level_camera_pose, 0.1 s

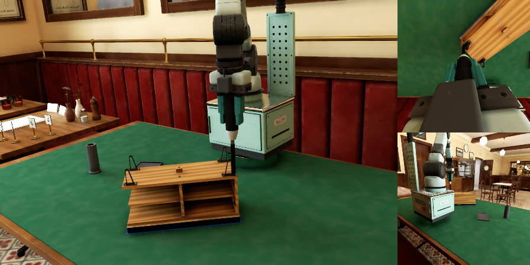R 64 276 990, -2 100 1, -88 -2 47, 33. Camera 573, -2 30 95, 100 8 0
R516569497498600501412498547033

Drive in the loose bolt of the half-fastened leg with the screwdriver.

R516569497498600501412498547000
